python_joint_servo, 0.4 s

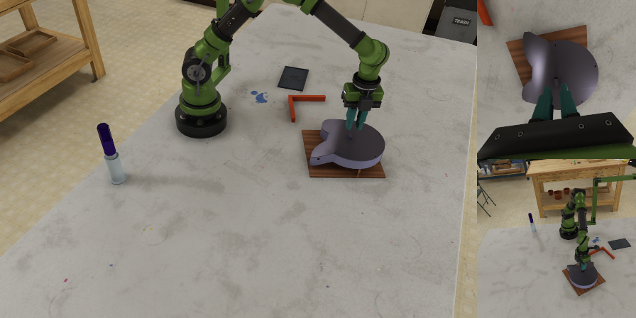R joints -25 34 -25 86 -6 74 40, 470 61 126, 1 -1 -100, 90 44 0, 18. Camera 542 -841 811, -31 64 -70, 90 44 1
arm.servo_j([-0.436, 0.590, -0.434, 1.508, -0.106, 1.293, 0.700])
arm.gripper.move(0.018)

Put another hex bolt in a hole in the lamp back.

arm.servo_j([-0.568, 0.503, -0.455, 1.654, -0.100, 1.220, 0.887])
arm.gripper.move(0.010)
